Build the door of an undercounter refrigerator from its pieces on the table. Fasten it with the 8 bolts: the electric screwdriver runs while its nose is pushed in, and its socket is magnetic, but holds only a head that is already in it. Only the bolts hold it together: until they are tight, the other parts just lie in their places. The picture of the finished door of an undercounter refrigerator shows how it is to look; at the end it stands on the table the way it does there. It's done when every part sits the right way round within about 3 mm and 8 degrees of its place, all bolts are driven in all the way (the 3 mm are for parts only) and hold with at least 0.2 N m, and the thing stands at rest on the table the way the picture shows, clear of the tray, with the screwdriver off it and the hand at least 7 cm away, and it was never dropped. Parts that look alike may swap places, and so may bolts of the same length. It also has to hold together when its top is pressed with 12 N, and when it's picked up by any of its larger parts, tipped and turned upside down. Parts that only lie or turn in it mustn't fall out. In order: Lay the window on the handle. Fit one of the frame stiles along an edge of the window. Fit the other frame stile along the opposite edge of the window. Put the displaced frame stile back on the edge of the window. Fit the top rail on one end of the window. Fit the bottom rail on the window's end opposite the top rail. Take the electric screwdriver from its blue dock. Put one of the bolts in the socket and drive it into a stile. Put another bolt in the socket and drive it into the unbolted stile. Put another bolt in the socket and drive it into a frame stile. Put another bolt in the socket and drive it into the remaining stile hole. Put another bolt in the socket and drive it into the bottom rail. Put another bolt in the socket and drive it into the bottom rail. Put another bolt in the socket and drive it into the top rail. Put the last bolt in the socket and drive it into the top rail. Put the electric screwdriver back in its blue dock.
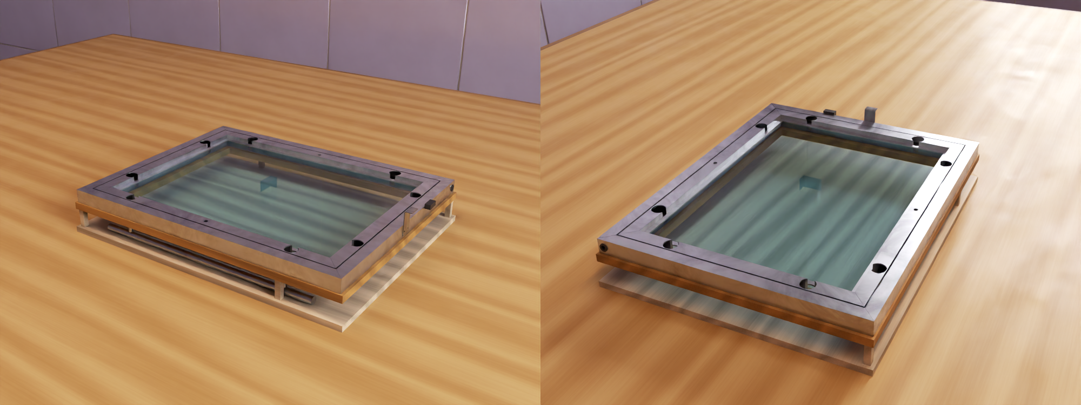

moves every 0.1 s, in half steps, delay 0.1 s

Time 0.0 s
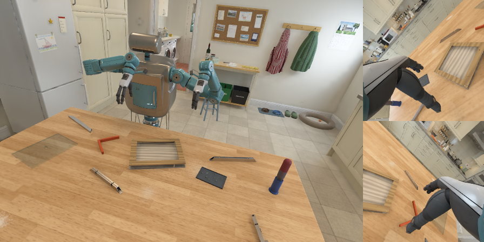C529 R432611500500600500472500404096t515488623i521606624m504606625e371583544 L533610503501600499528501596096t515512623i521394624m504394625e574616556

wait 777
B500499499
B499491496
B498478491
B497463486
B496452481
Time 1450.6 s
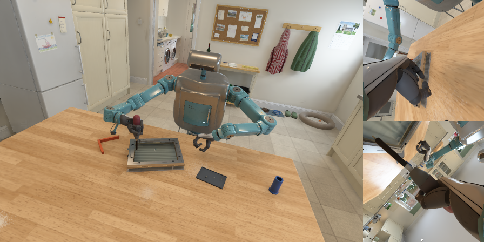C529 R456629435536499407593496536000t535562603i520536570m505535569e439632536 L543672467471593478582512444004t518466606i518439608m506456574e641628488

R470530483502510499500 L516508479512472481500e495476491
R485526493502506499500 L515508477513470483500
R497518497 L513506478511468483500
R499512498i502511486 L512504479510468486500
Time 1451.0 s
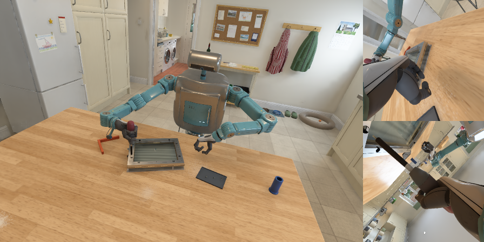C529 R453634434532499405594496532000t536562603i520536570m505535569e441632535 L546674463486597481592506462004t518466606i518439608m506456574e640624486

R500504500503500501500 L512502479509468488500
L512500479507466491500
R500498500 L512498479507464491500
L512498479505464492500
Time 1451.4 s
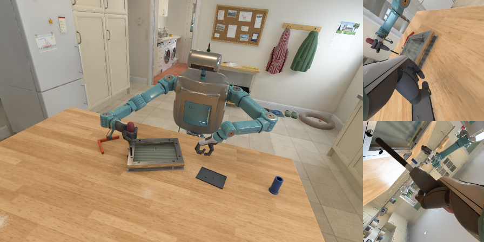C529 R453635434532500405595496532000t536562603i520536570m505535569e441632534 L549674459498599485599500486004t518466606i518439608m506456574e639622486

L513500476505464492500
L513500478506464494500
Ri501511486 L513498476506464494500
L511498477505464492500e494486496
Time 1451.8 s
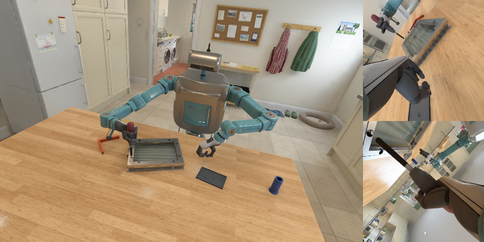C529 R453635434532500405595496532000t536562603i520536570m505535569e441632534 L553674455506599490599495513004t518466606i518439608m506456574e639620486

L511500477505464492500
L511500477506464494500
L513500476504462494500
L513500476503462497500
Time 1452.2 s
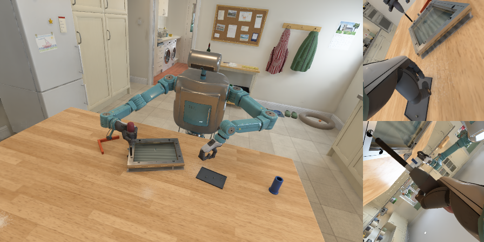C529 R453635434532500405595496532000t535563603i519536570m505535569e441632534 L555674450513599497592489538004t518466606i518439608m506456574e638619485

L510500475500464500500
L510500475499464503500
L510500475498464505500
L512500474498464505500e504496501
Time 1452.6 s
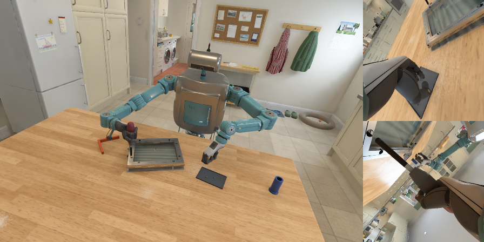C529 R453635434533500405594496532000t535563603i519536570m505535569e441632534 L558674444511599500576491564004t518466606i518439608m506456574e638619485

L512500474496464506500
R500498500502500499500 L511500473496462506500
Ri502511486 L512500474496462506500
L510500475498464505500
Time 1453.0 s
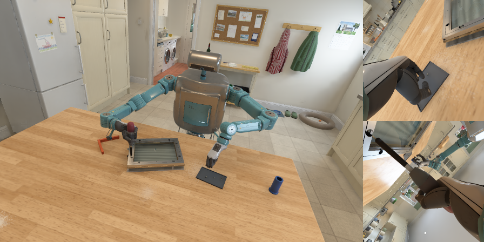C529 R453635434533500405594496532000t535563603i519536570m505535569e441632534 L559674440508600500559495581004t518466606i518439608m506456574e638619485

L510500475498464505500
L510500475496464506500
L510502475496464506500
Rm500510489 L509506478498466505500
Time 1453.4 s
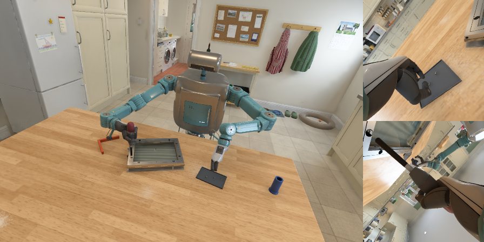C529 R453634434533500405594496532000t535563603i520536570m505535569e441632534 L561674434503600500535499594004t518466606i518439608m506456574e636621484

L508510480497472503500
L505516485497480503500
L504522492499486503500
L503522497e496504499
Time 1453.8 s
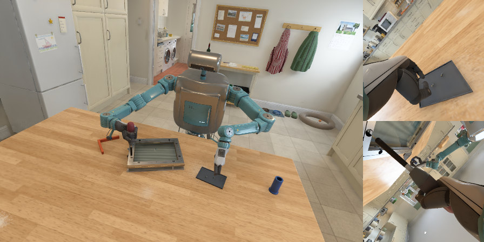C529 R453635434533500405594496532000t535563603i520536570m505535569e441632534 L562677431500600499519501598004t518466606i518439608m506456574e634623484

L504518499
L502510499
hold
L500502500
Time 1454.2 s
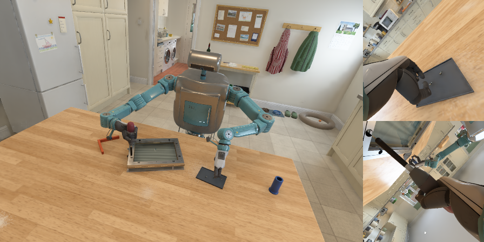C529 R453635434533500405594496532000t535563603i520536570m505535569e441632534 L563680431501600499519501598004t518466606i518439608m506456574e634624484

Ri503511485
hold
hold
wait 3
Ri502511486
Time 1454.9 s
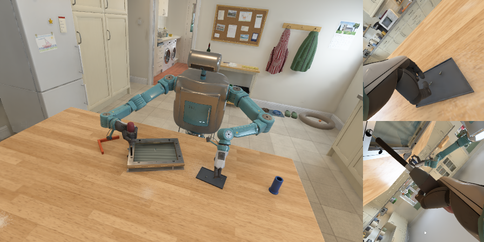C529 R453635434533500405594496533000t536562603i520536570m505535569e441632534 L562680431500600499519501598004t518466606i518439608m506456574e634624484

hold
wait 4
Ri501511485
hold
hold
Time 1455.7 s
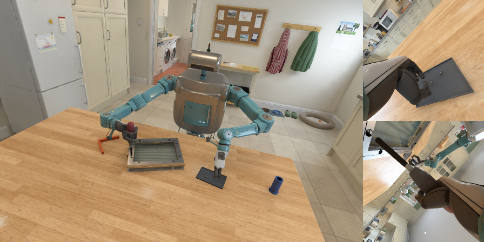C529 R453635434533500405594496533000t536562603i520536570m505535569e441632534 L562680431500600499519501598004t518466606i518439608m506456574e634624484

hold
Rm500510490
hold
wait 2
Ri502511486
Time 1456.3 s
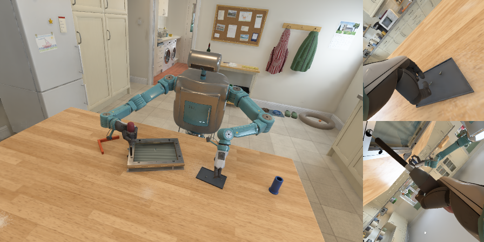C529 R453635434533500405594496532000t535562603i519536570m505535569e441632534 L563680431500600499519501598004t518466606i518439608m506456574e634624484

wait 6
Rm501510489
hold
hold
Ri502511486
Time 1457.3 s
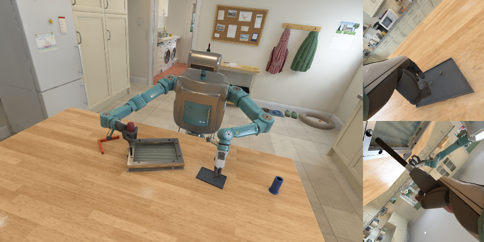C529 R453635434533500405594496532000t535562603i520536570m506535569e441632534 L562680431500600499519501598004t518466606i518439608m506456574e634624484

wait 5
Rm500509489
hold
hold
hold
hold
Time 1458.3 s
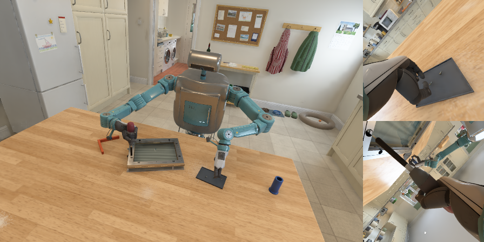C529 R453635434533500405594496532000t535562603i520536570m506535569e441632534 L562680431500600499519501598004t518466606i518439608m506456574e634624484

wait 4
Rm499510489
hold
hold
hold
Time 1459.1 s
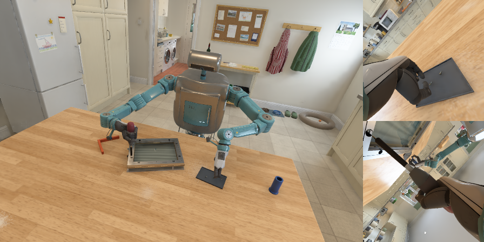C529 R453635434533500405594496532000t535562603i520536570m505535569e441632534 L562680431500600499519501598004t518466606i518439608m506456574e634624484

hold
hold
Rm501509489
hold
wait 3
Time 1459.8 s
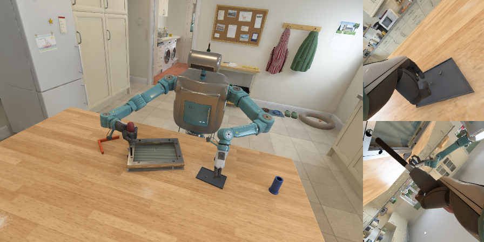C529 R453635434533500405594496533000t535562603i520536570m506535569e441632534 L562680431500600499519501598004t518466606i518439608m506456574e634624484

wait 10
Rm500510489
hold
hold
R500502500 L498502501
R500504500i502511485 L499508503
R500508500500500500500 L499516503
R503510501 L501522502
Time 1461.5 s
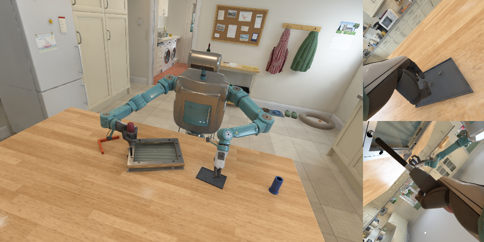C529 R453636434532499405594496532000t535562603i520536570m506535569e442632534 L562682431500600499519501598004t518466606i518439608m506456574e634625484

R503510501 L498524501
R500508500502500499500 L498524501
R498506501 L500518500
R500506500 L500514500
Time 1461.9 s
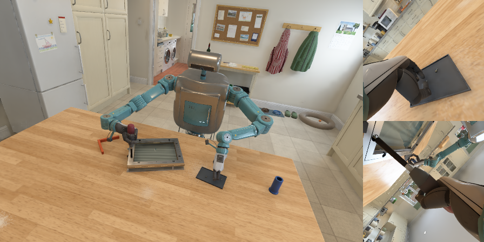C529 R453638434532499405594495532000t535562603i520536570m506535569e442633534 L562687431501600499519501598004t518466606i518439608m506456574e633627484

R500504500 L498508501
R500504500 L498504501t500497500i500503500
R500506500 Lt500495500i500505500
R500508500 L500502500
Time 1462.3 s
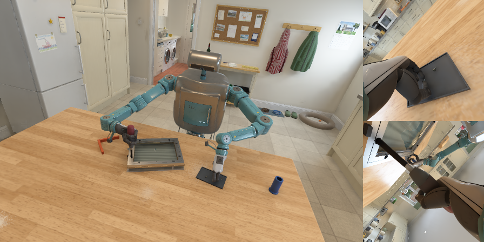C529 R453639434533499405594495533000t535562603i520536570m506535569e443633534 L562687431500600498519501598002t518465607i518440608m506456574e633627484

R500506500 Li500505500
R500504500 Li501505500
Lt500499500
Lt500497500i500504500
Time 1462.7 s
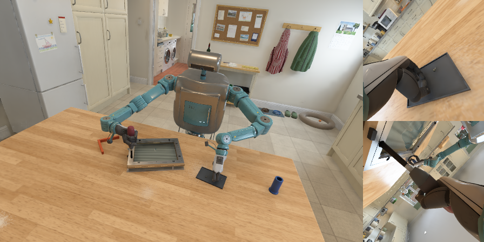C529 R453640434533499405594495533000t535562603i520536570m506535569e443634533 L562687431500600498519501598000t518461607i519447608m506456574e633627484

Lt500496500
Lt500499499i500501499m500500499
Lt501498498i501503498m500500497
hold
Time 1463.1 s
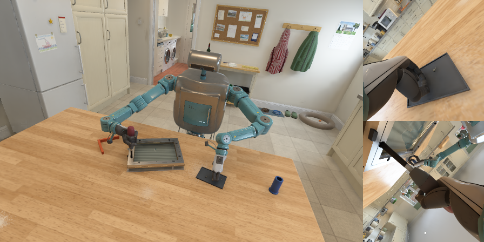C529 R453640434533499405594495533000t535562603i520536570m506535569e443634533 L562687431500600498519501598000t518460607i519447608m506456574e633627484

Lt501497498i501504498m500500497
R498498501 Lt500497498m500500497
Lm500500497
Lt500497499m500500497
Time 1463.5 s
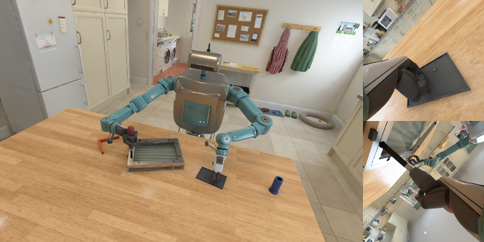C529 R453640434533499405594495533000t535562603i520536570m506535569e443633533 L562688431500600499519501598000t518460606i520448607m506456570e633627484

L501500502t500498499i500503499m500500497
L501496502m500500497
L500488500i500502499m500500499
L499482498t500498499
